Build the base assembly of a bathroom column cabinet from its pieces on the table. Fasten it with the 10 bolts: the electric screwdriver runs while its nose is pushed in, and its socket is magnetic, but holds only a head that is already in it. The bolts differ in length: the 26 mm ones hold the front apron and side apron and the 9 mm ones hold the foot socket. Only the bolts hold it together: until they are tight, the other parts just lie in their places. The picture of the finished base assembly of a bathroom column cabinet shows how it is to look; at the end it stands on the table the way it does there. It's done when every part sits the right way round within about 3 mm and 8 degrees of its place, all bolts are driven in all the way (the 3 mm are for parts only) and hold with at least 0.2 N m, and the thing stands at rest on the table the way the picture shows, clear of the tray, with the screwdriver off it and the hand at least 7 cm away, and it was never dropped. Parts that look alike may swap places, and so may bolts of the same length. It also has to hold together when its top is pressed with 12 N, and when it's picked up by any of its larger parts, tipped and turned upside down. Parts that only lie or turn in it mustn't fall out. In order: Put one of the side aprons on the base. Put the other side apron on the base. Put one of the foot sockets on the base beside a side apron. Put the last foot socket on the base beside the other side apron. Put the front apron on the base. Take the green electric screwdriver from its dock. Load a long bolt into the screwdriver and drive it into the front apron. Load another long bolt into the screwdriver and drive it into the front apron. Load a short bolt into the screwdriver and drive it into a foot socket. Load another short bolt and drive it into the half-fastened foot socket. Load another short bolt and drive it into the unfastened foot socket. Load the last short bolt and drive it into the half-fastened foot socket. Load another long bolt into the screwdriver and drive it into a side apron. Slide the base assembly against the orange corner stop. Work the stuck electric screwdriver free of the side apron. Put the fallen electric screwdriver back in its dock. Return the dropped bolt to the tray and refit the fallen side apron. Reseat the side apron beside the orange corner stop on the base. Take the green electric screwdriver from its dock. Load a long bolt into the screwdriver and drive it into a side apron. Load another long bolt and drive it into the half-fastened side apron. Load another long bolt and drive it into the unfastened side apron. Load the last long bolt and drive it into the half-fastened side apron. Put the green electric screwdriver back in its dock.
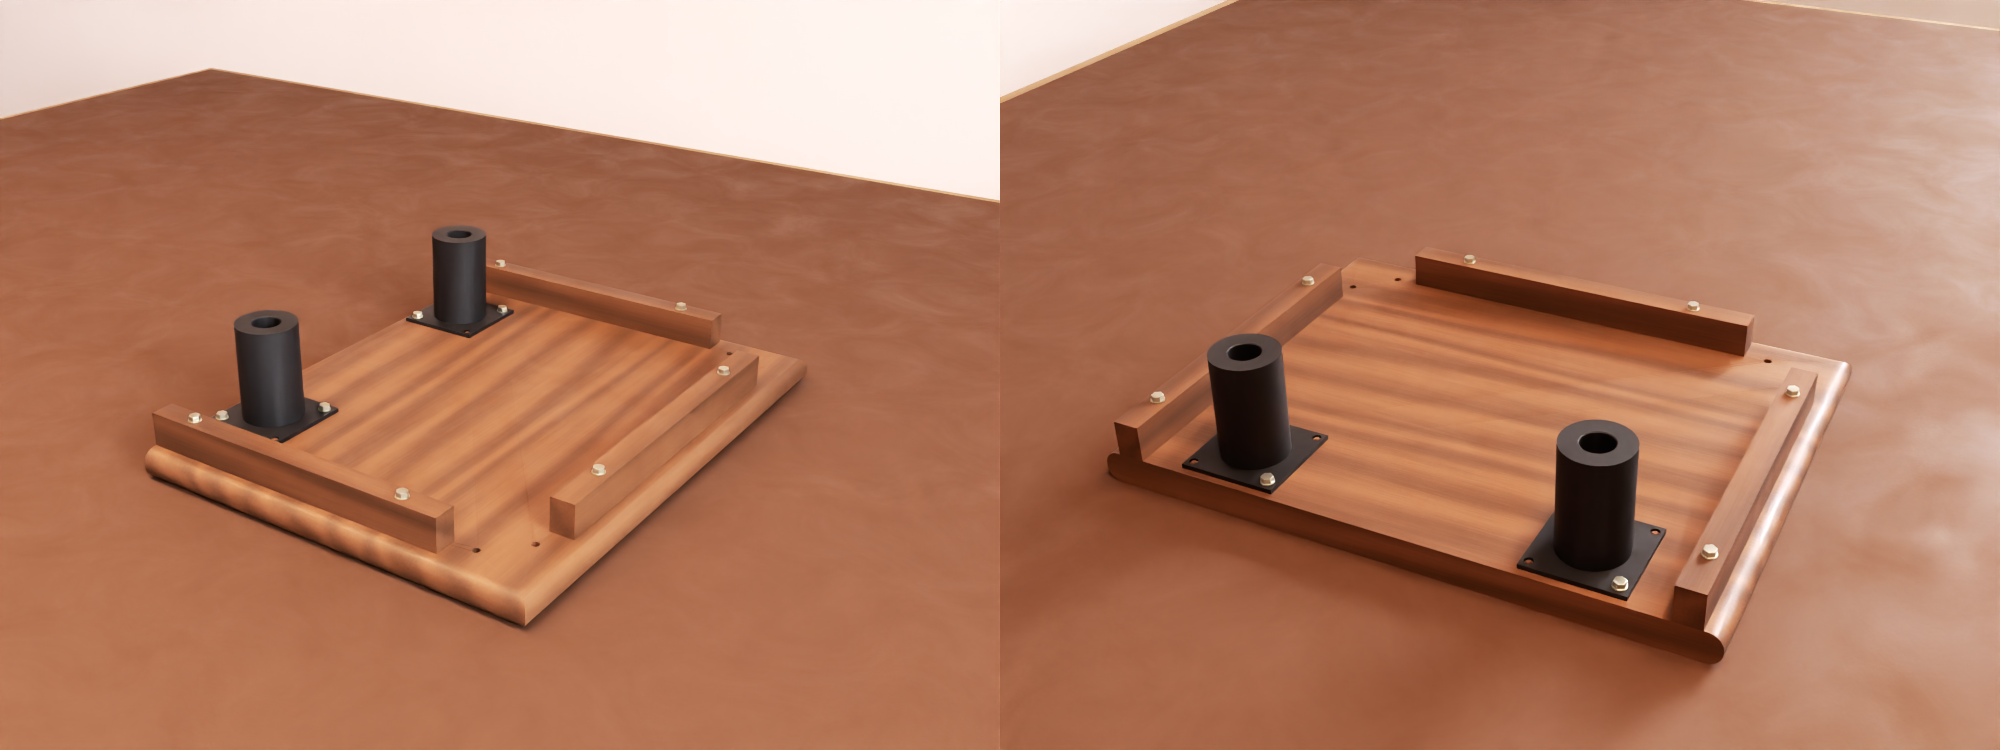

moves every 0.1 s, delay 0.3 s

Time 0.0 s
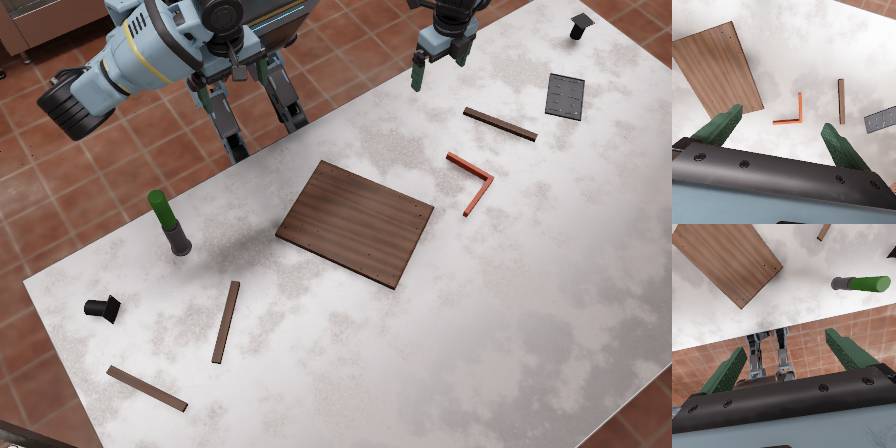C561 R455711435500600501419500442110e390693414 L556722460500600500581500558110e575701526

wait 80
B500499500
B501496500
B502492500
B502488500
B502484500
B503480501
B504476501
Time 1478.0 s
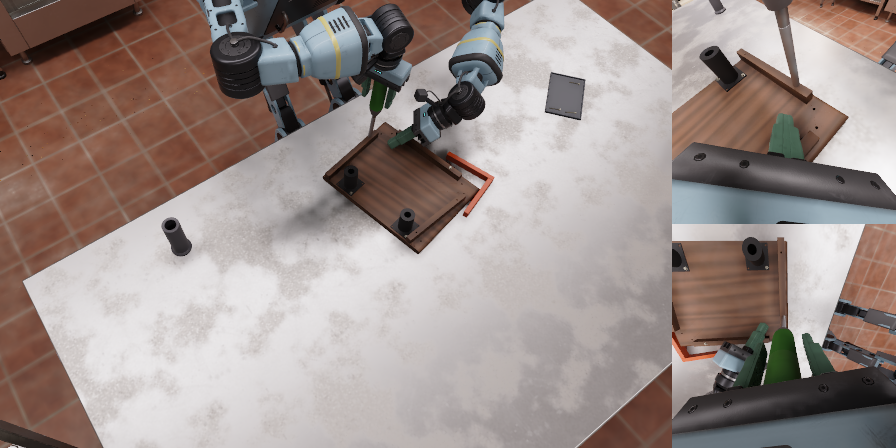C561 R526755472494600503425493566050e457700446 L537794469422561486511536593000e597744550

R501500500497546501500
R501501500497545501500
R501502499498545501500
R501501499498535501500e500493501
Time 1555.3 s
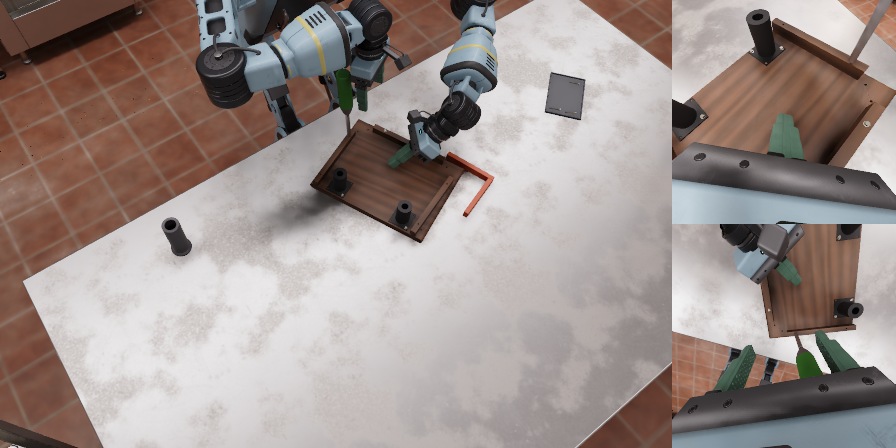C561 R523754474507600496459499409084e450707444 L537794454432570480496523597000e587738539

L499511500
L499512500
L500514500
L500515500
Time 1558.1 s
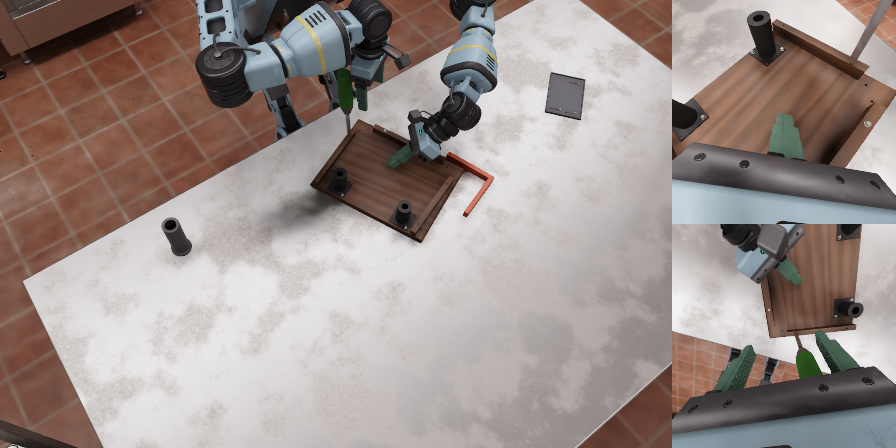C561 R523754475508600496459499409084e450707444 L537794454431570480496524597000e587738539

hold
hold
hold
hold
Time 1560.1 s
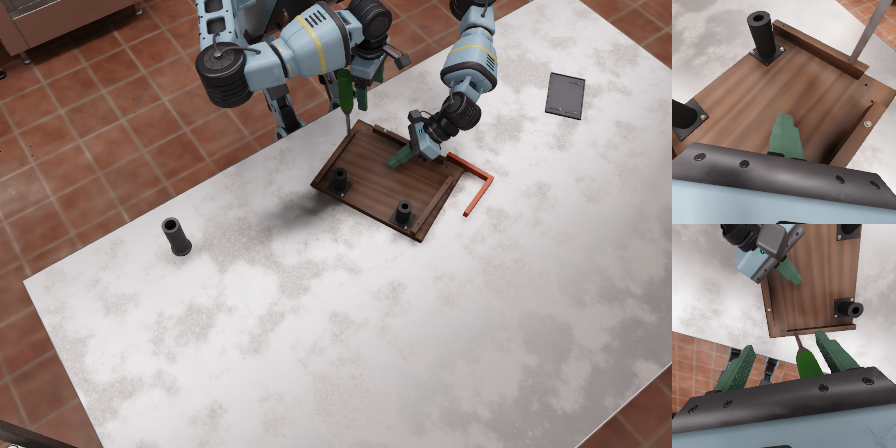C561 R523754475508600496459499409084e450707444 L537794454431570479496524597000e587738539

hold
hold
hold
hold
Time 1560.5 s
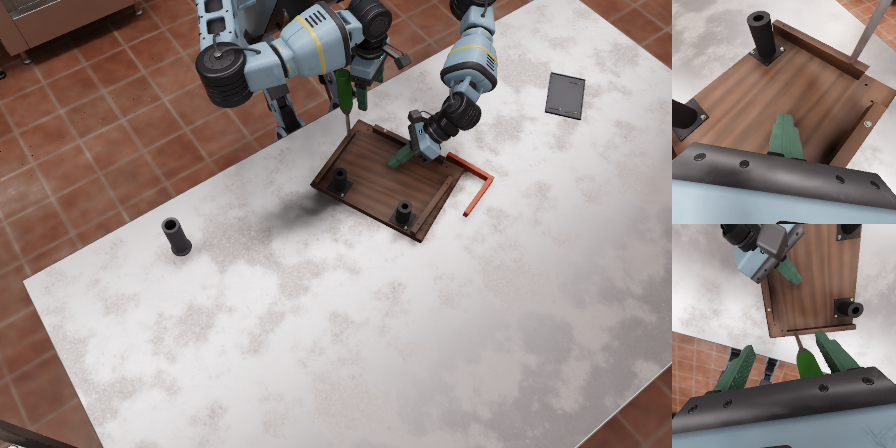C561 R523754475508600496459499409084e450707444 L537794454431570479496524597000e587738539

hold
hold
hold
hold
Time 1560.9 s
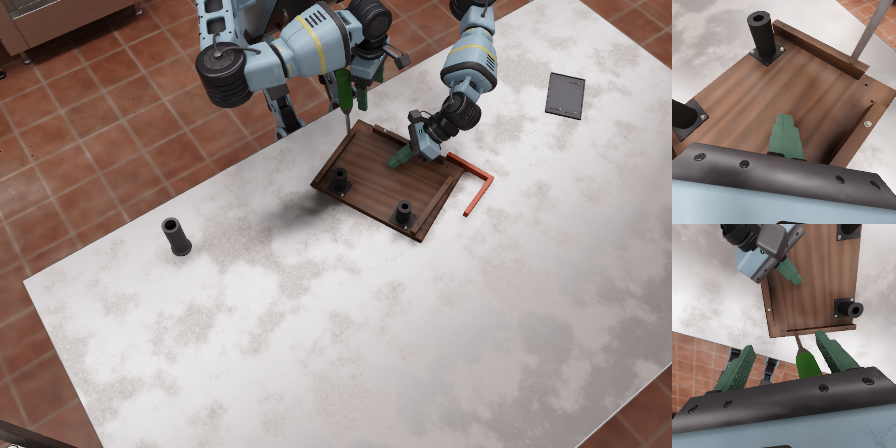C561 R523754475508600496459499409084e450707444 L537794454431570479496524597000e587738539

hold
hold
hold
hold
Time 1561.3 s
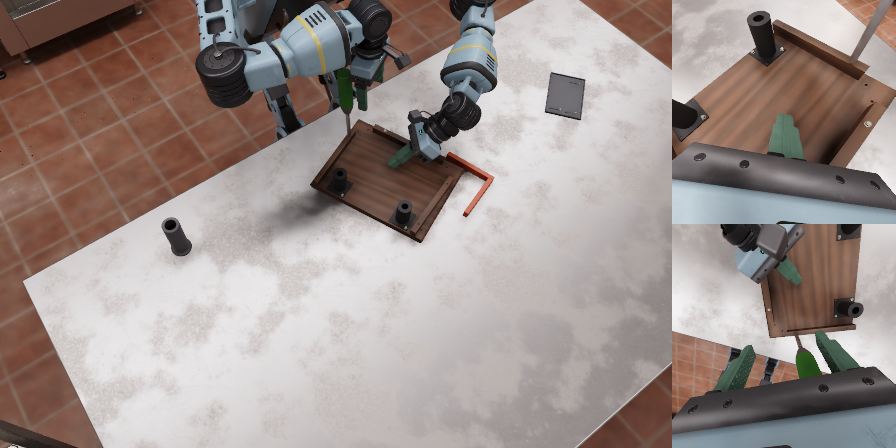C561 R523754475508600496459499409084e450707444 L537794454431570479496524597000e587738539

hold
hold
hold
hold
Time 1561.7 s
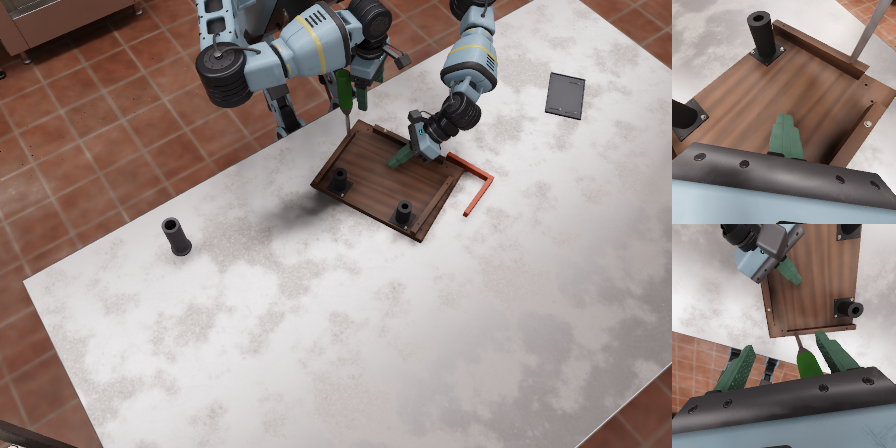C561 R523754475508600496459499409084e450707444 L537794454431570479496524597000e587738539

hold
hold
hold
hold
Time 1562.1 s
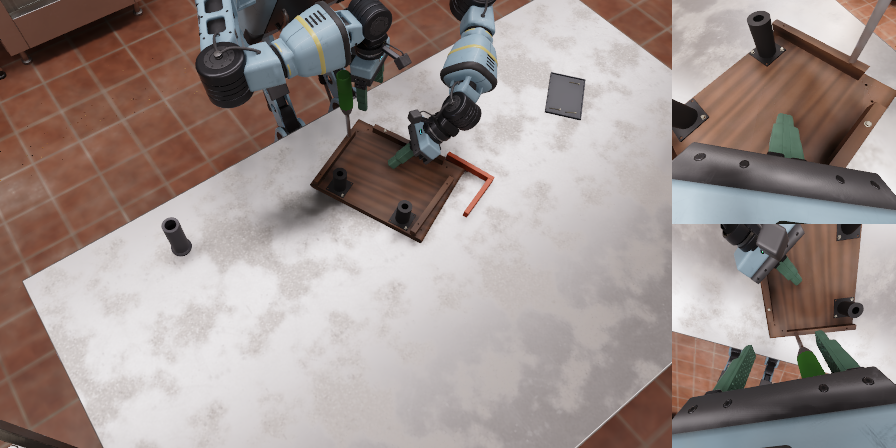C561 R523754475508600496459499409084e450707444 L537794454431569479496524597000e587738539

hold
hold
hold
hold
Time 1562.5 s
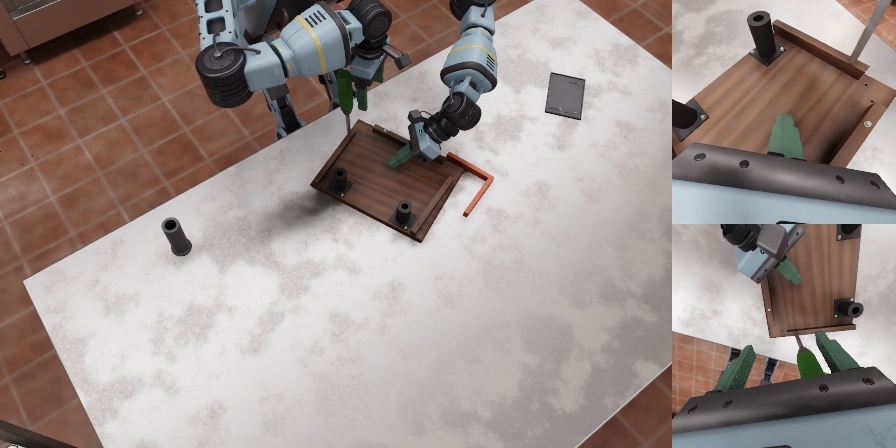C561 R523754475508600496459499409084e450707444 L537794454431569479496524597000e587738539

hold
hold
hold
hold
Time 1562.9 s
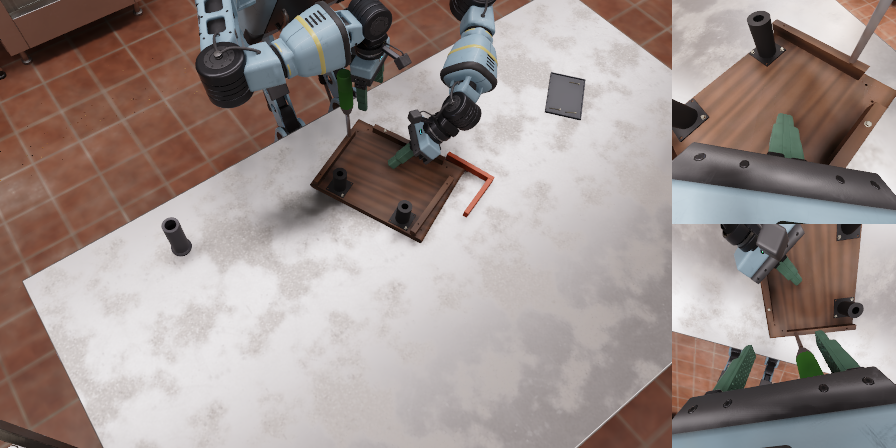C561 R523753475508600496459499409084e450707444 L537794454431569479496524597000e587738539

hold
hold
hold
hold
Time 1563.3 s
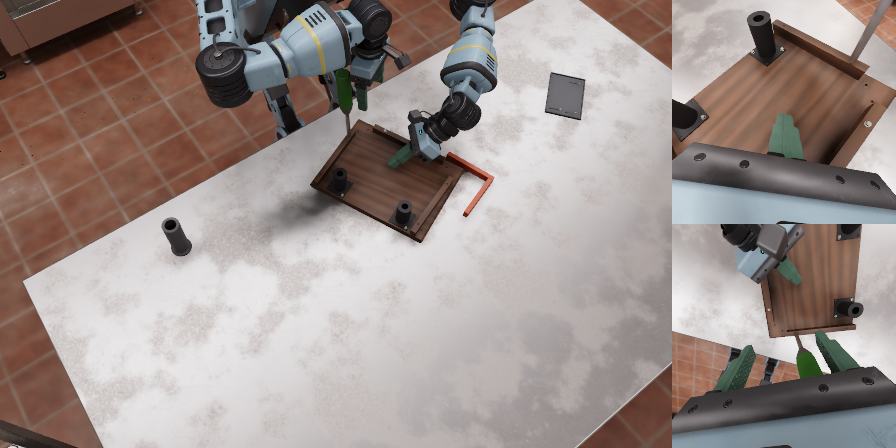C561 R523753475508600496459499409084e450707444 L537794454431569479496524597000e587738539

hold
hold
hold
hold
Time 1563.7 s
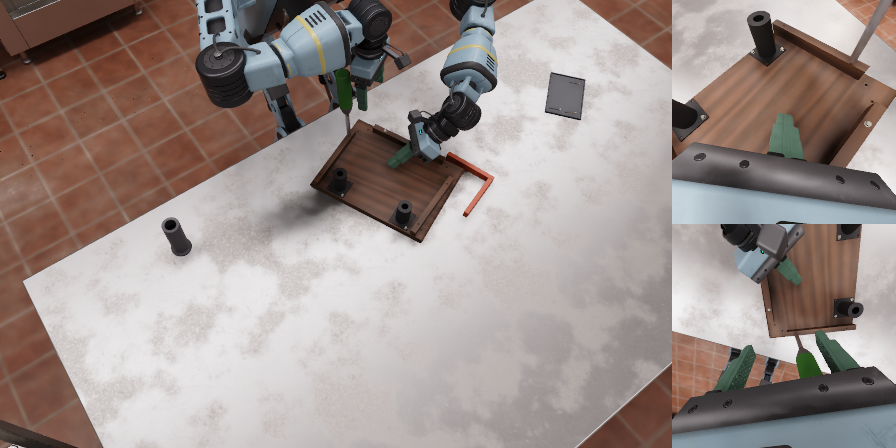C561 R523754475508600496459499409084e450707444 L537794454431569479496524597000e587738539

hold
hold
hold
hold
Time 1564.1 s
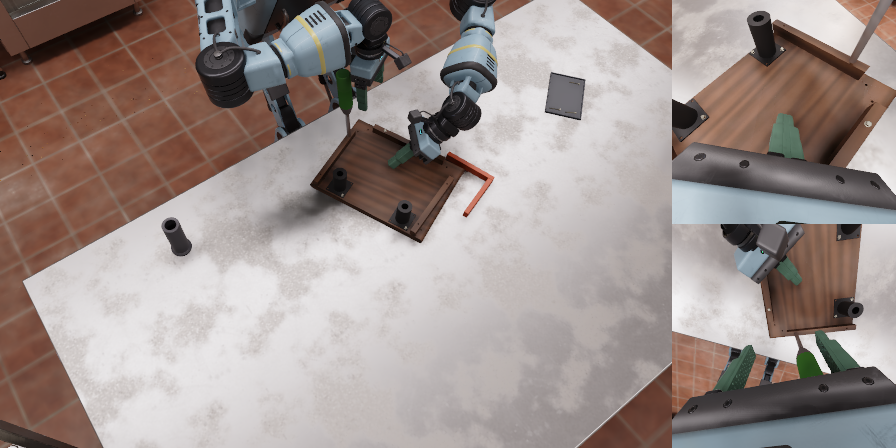C561 R523753475508600496459499409084e450707444 L537794454431569479496524597000e587738539

hold
hold
hold
hold
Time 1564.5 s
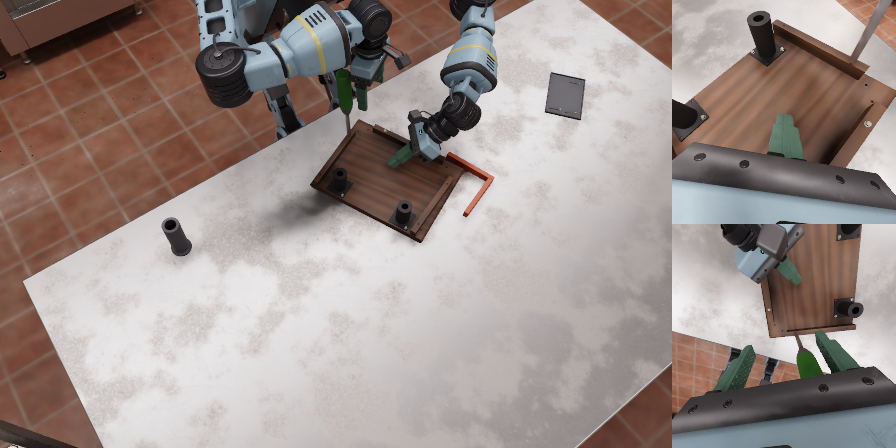C561 R523754475508600496459499409084e450707444 L537794454431569479496524597000e587738539

hold
hold
hold
hold
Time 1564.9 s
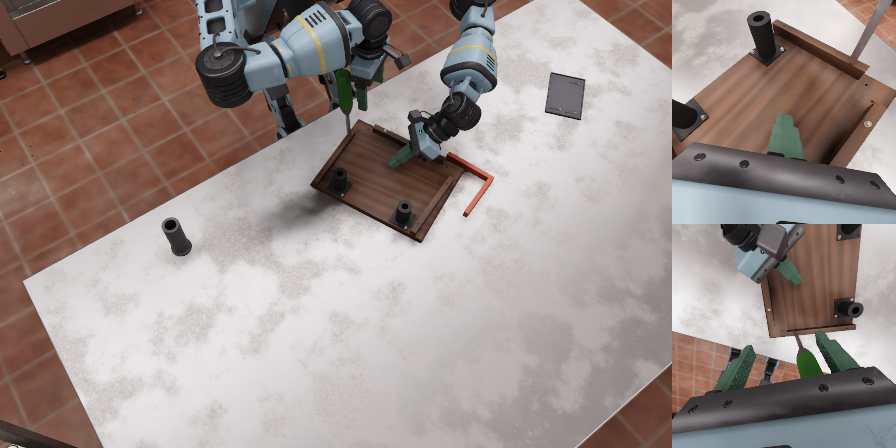C561 R523753475508600496459499409084e450707444 L537794454431569479496524597000e587738539

hold
hold
hold
hold
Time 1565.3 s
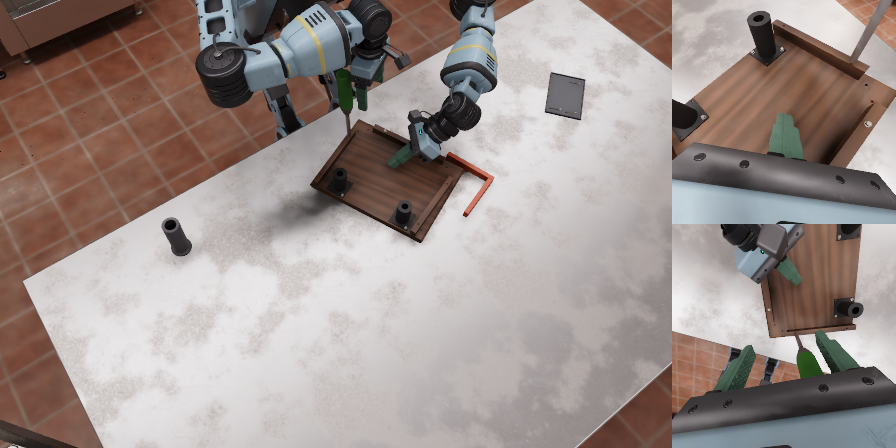C561 R523754475508600496459499409084e450707444 L537794454431569479496524597000e587738539

hold
hold
hold
hold
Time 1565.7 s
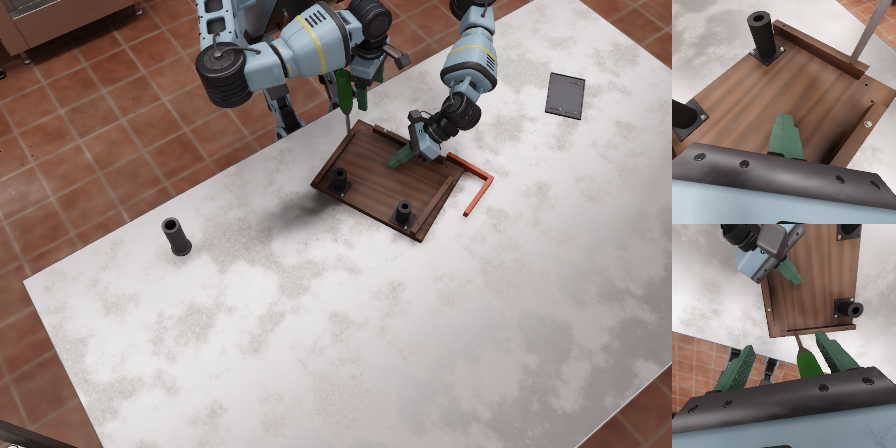C561 R523753475508600496459499409084e450707444 L537794454431569479496524597000e587738539

hold
hold
hold
hold
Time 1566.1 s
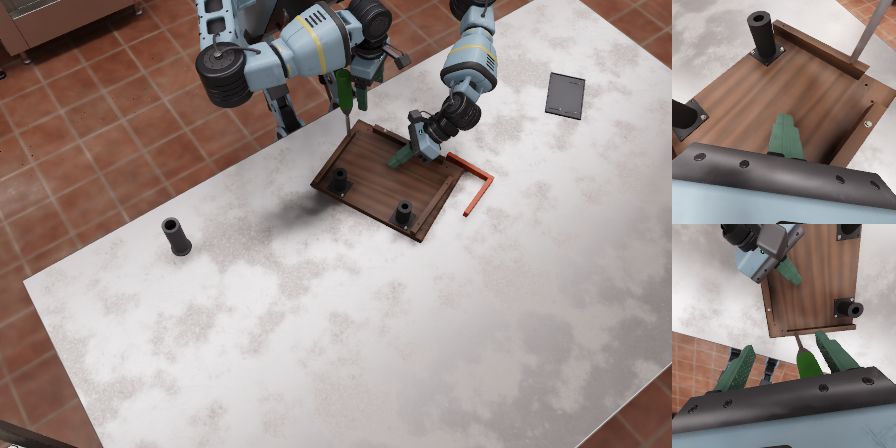C561 R523754475508600496459499409084e450707444 L537794454431569479495524597000e587738539

hold
hold
hold
hold
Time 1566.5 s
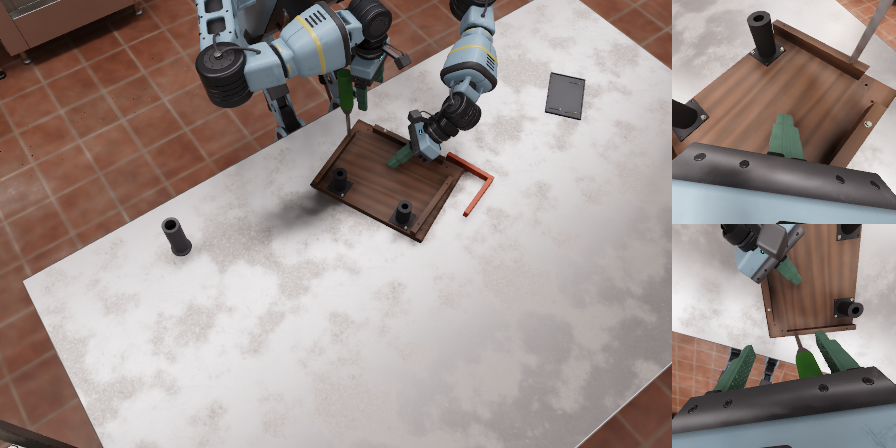C561 R523754475508600496459499409084e450707444 L537794454431569479495524597000e587738539

hold
hold
hold
hold
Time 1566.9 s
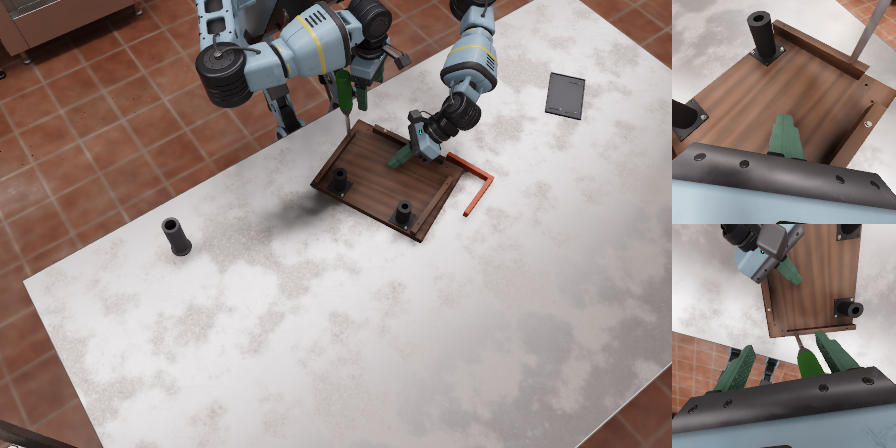C561 R523754475508600496459499409084e450707444 L537794454431569479495524597000e587738539

hold
hold
hold
hold
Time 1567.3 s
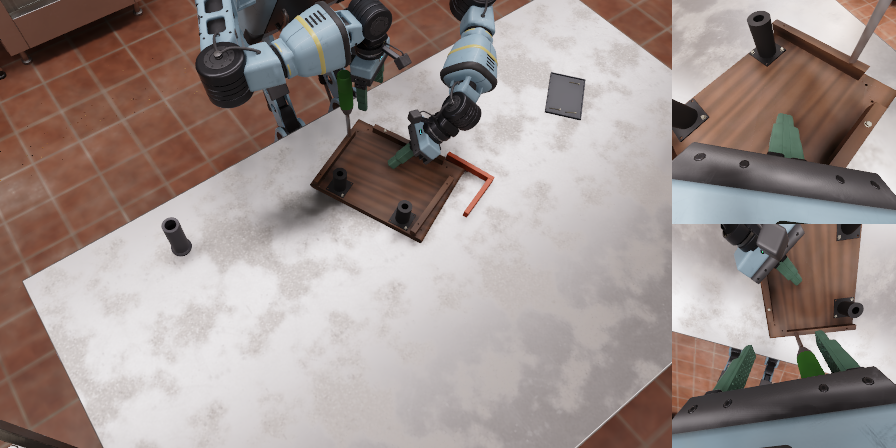C561 R523754475508600496459499409084e450707444 L537794454431569479495524597000e587738539

hold
hold
hold
hold
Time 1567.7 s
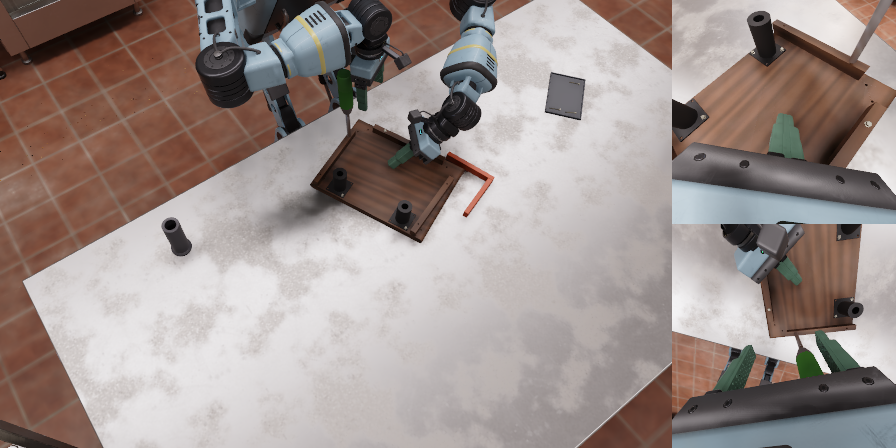C561 R523754475508600496459499409084e450707444 L537794454431569479495524597000e587738539

hold
hold
hold
hold
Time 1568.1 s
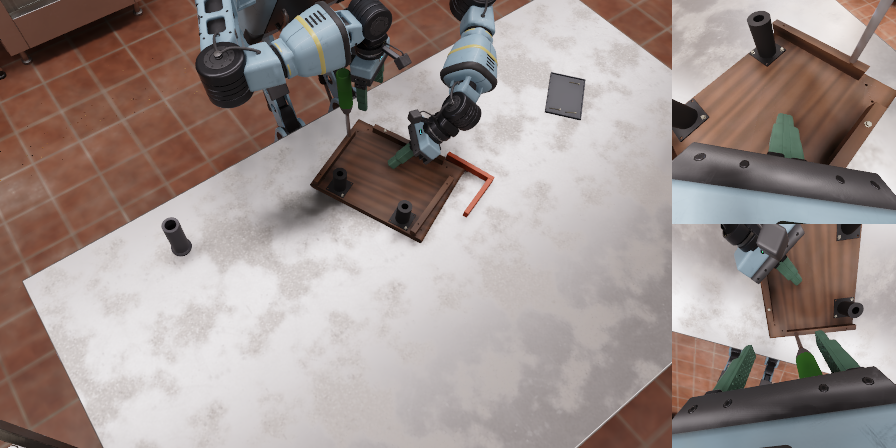C561 R523754475508600496459499409084e450707444 L537794454431569479495524597000e587738539

hold
hold
hold
hold
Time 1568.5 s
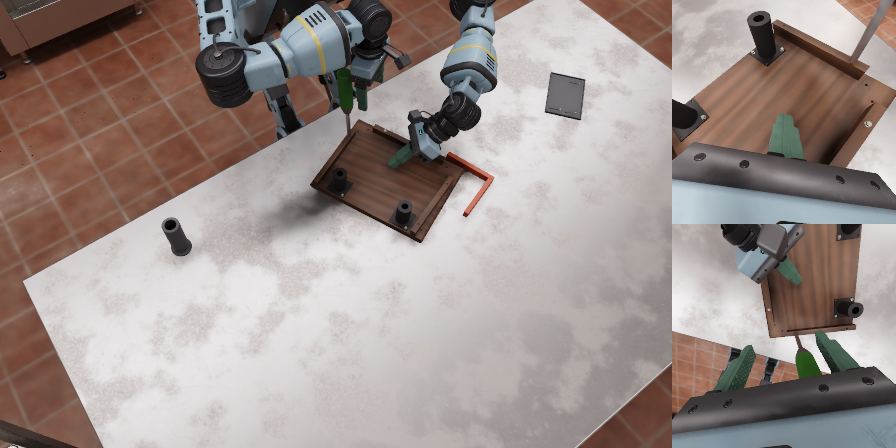C561 R523754475508600496459499409084e450707444 L537794454431569479495524597000e587738539

hold
hold
hold
hold
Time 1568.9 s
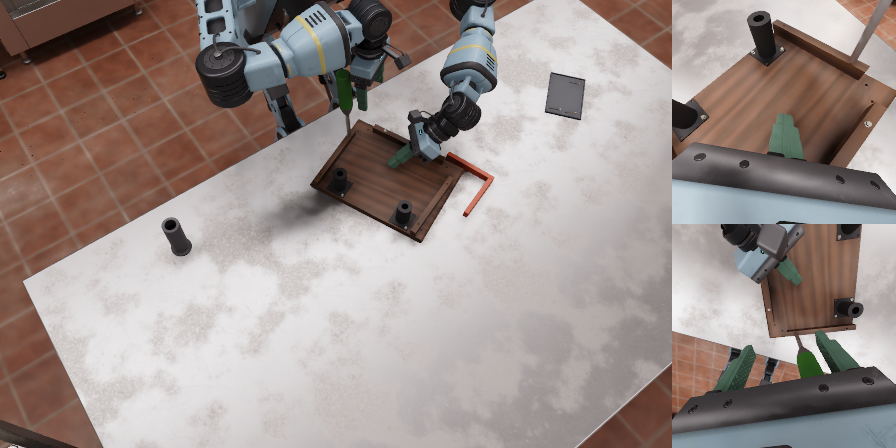C561 R523754475508600496459499409084e450707444 L537794454431569479495524597000e587738539

hold
hold
hold
hold
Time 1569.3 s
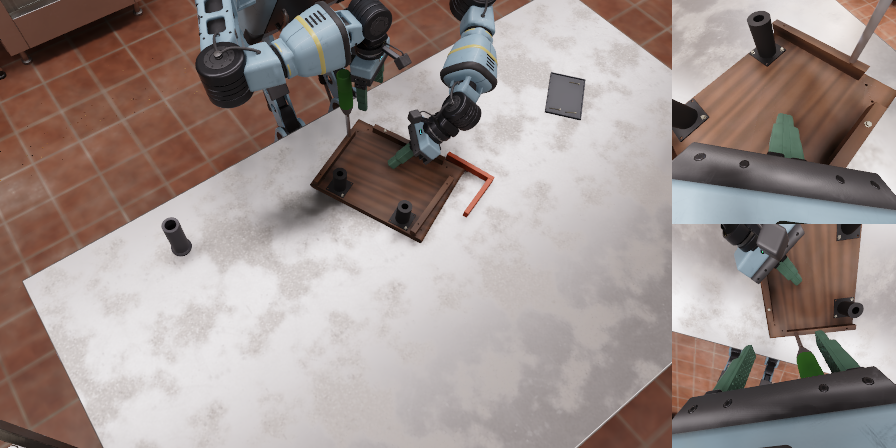C561 R523754475508600496459499409084e450707444 L537794454431569479495524597000e587738539

hold
hold
hold
hold
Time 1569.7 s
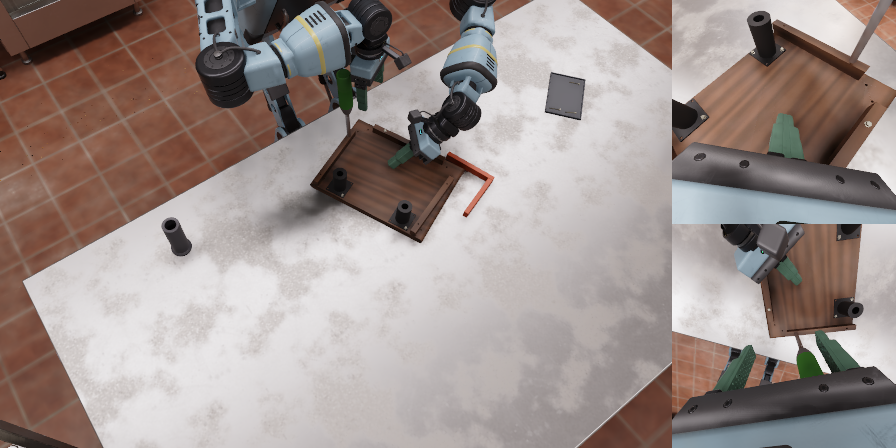C561 R523754475508600496459499409084e450707444 L537794454431569479495524597000e587738539

hold
hold
hold
hold
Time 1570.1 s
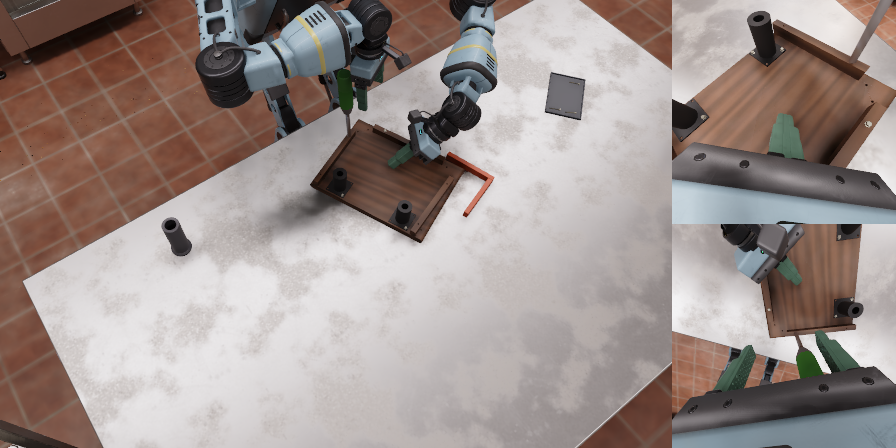C561 R523754475508600496459499409084e450707444 L537794454431569479495524597000e587738539

hold
hold
hold
hold
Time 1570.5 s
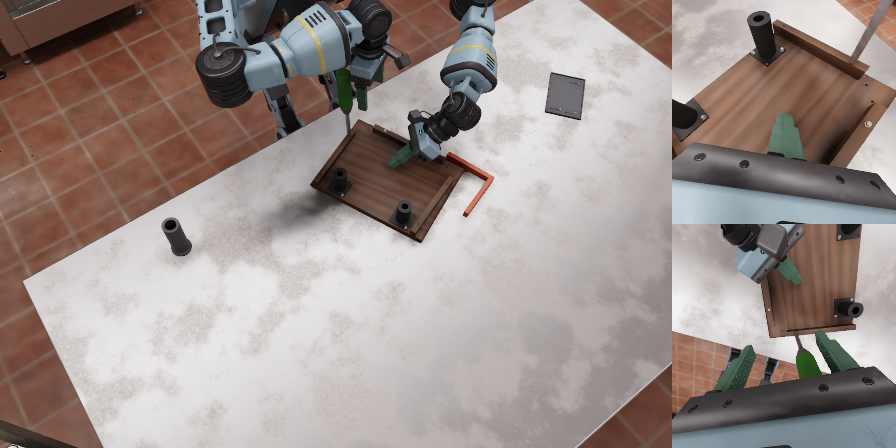C561 R523754475508600496459499409084e450707444 L537794454431569479495524597000e587738539

hold
hold
hold
hold
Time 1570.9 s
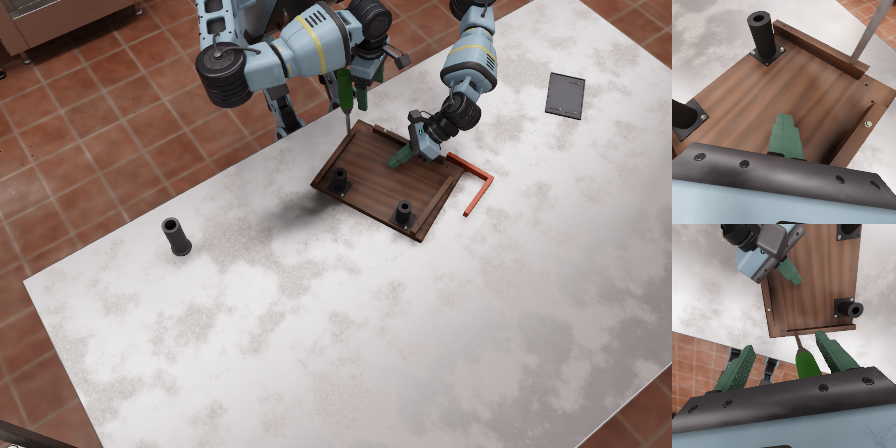C561 R523754475508600496459499409084e450707444 L537794454431569479495524597000e587738539

hold
hold
hold
hold
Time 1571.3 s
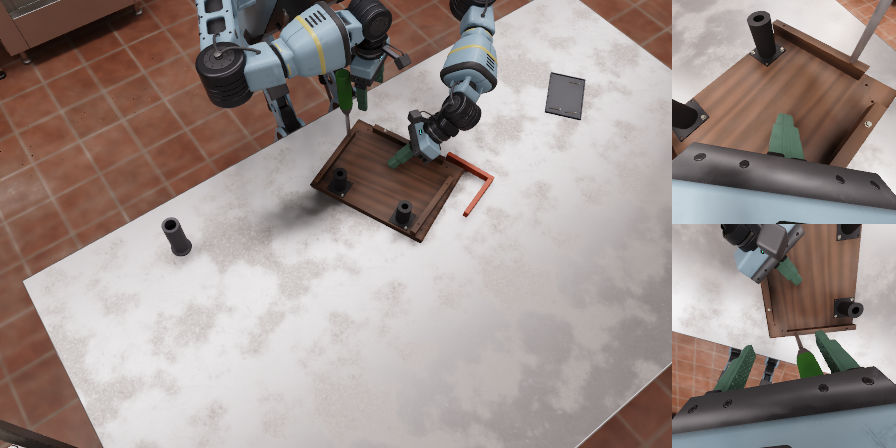C561 R523754475508600496459499409084e450707444 L537794454431569479495524597000e587738539

hold
hold
hold
hold
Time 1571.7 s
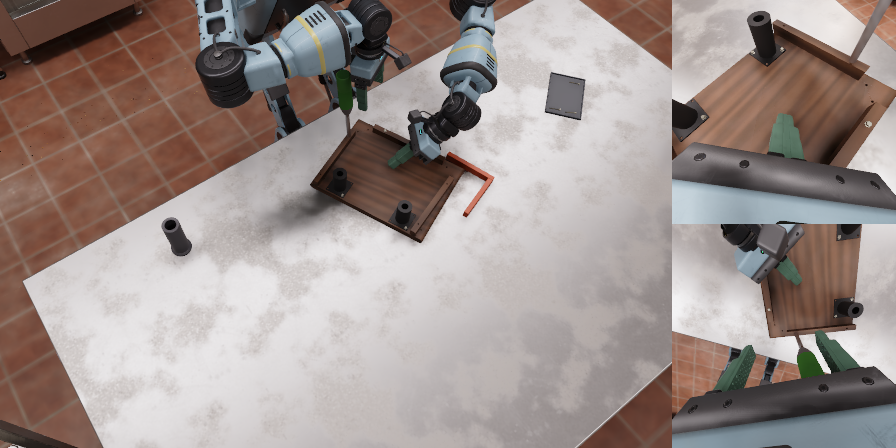C561 R523754475508600496459499409084e450707444 L537794454431569479495524597000e587738539

hold
hold
hold
hold
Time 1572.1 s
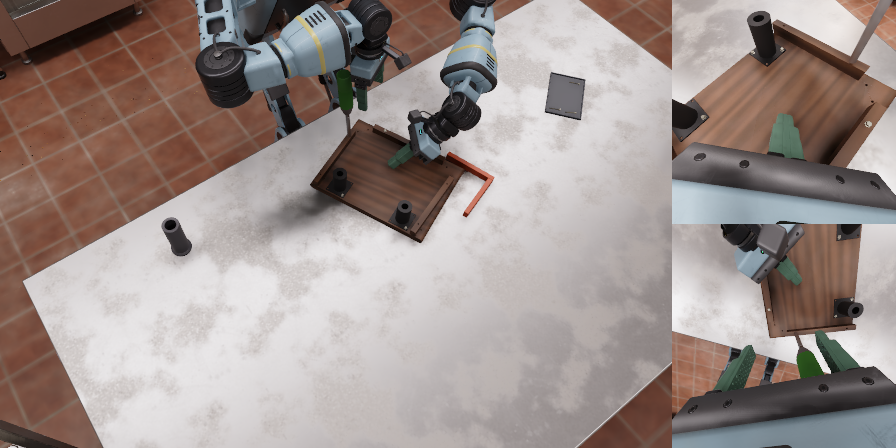C561 R523754475508600496459499409084e450707444 L537794454431569479495524597000e587738539

hold
hold
hold
hold
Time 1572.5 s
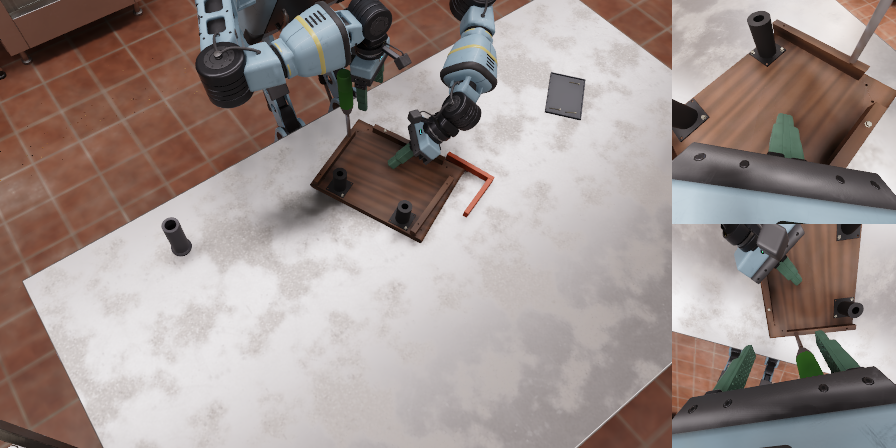C561 R523754475508600496459499409084e450707444 L537794454431569479495524597000e587738539

hold
hold
hold
hold
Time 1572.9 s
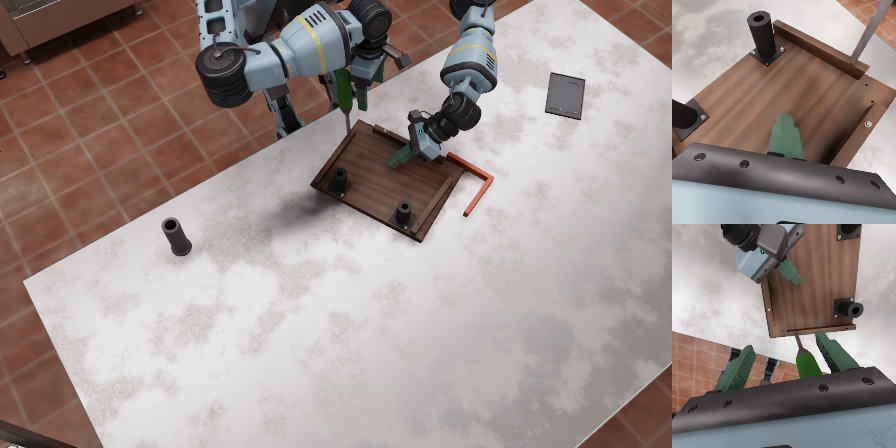C561 R523754475508600496459499409084e450707444 L537794454431569479495524597000e587738539

hold
hold
hold
hold
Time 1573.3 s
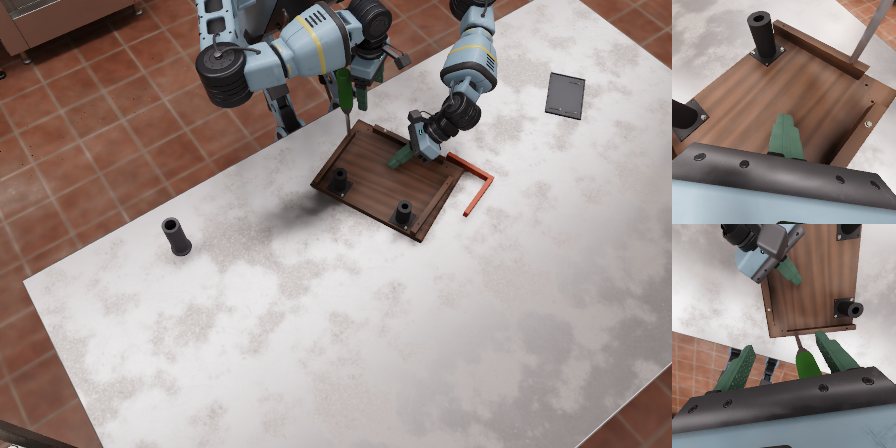C561 R523754475508600496459499409084e450707444 L537794454431569479495524597000e587738539

hold
hold
hold
hold
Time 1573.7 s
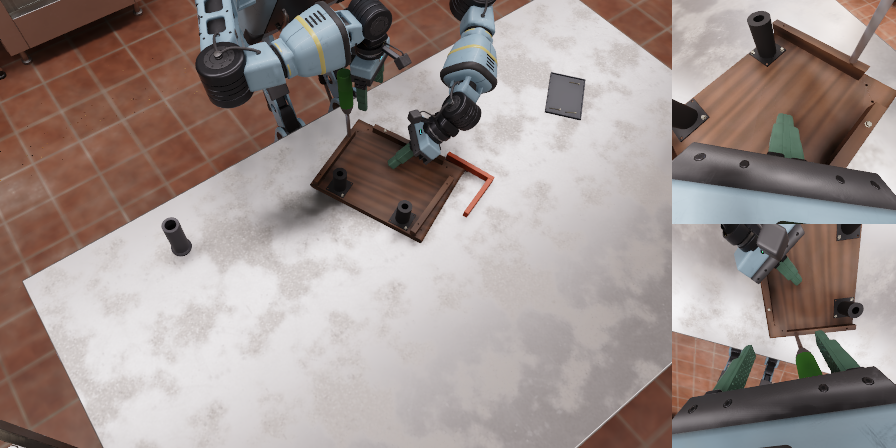C561 R523754475508600496459499409084e450707444 L537794454431569479495524597000e587738539

hold
hold
hold
hold
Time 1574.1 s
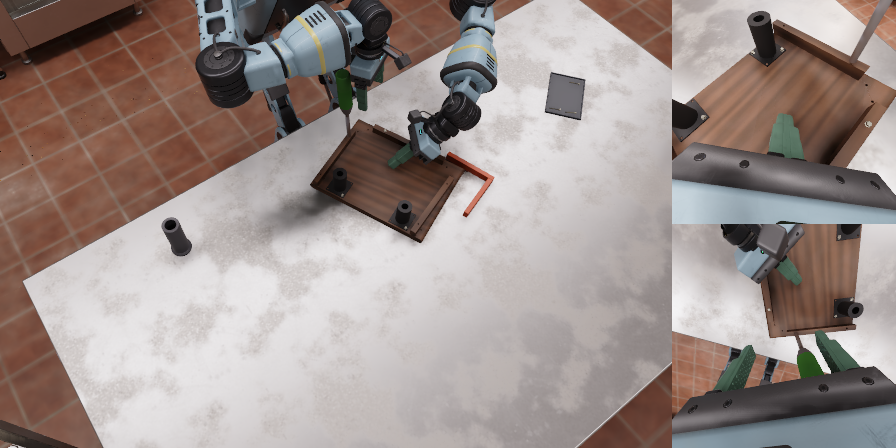C561 R523754475508600496459499409084e450707444 L537794454431569479495524597000e587738539

hold
hold
hold
hold
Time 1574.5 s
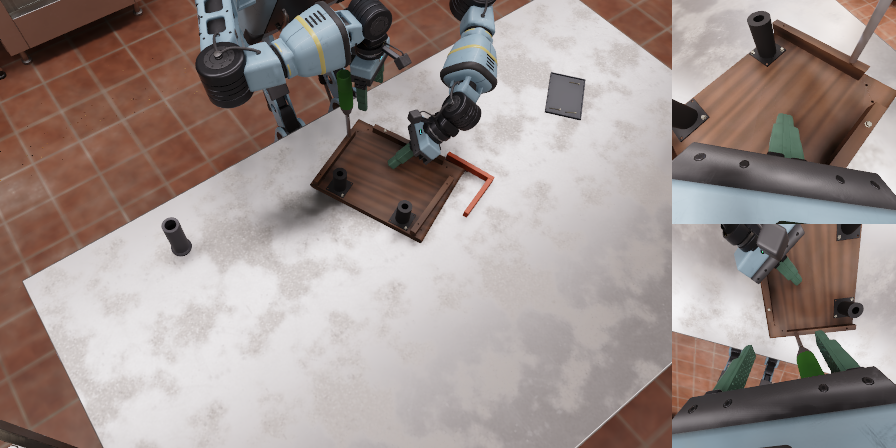C561 R523754475508600496459499409084e450707444 L537794454431569479495524597000e587738539

hold
hold
hold
hold
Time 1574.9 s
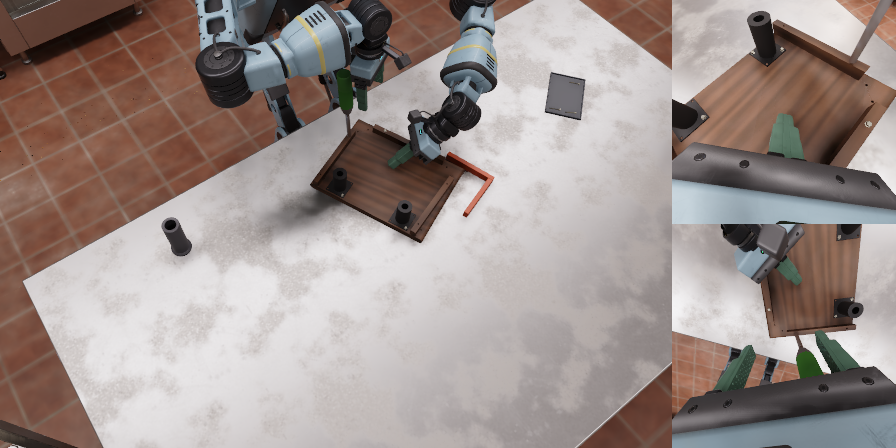C561 R523754475508600496459499409084e450707444 L537794454431569479495524597000e587738539

hold
hold
hold
hold
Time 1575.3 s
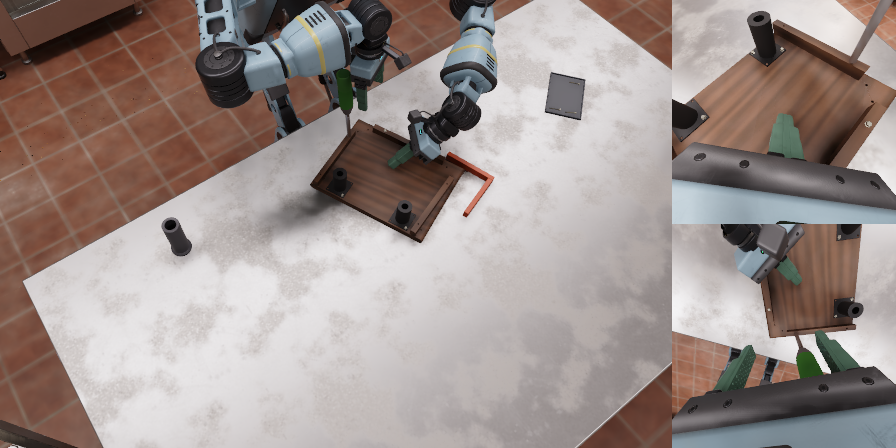C561 R523754475508600496459499409084e450707444 L537794454431569479495524597000e587738539

hold
hold
hold
hold
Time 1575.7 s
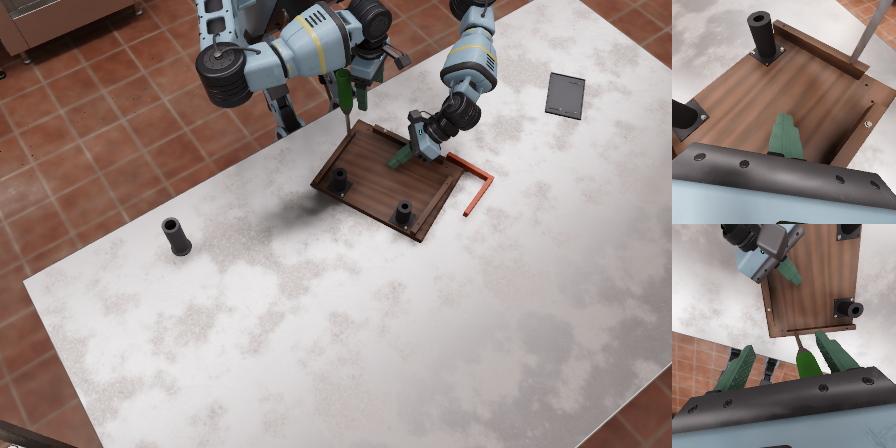C561 R523754475508600496459499409084e450707444 L537794454431569479495524597000e587738539

hold
hold
hold
hold
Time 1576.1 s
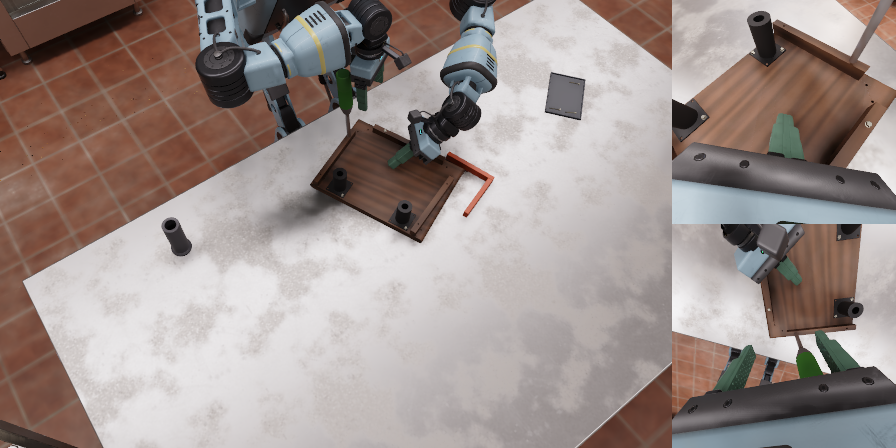C561 R523754475508600496459499409084e450707444 L537794454431569479495524597000e587738539

hold
hold
hold
hold
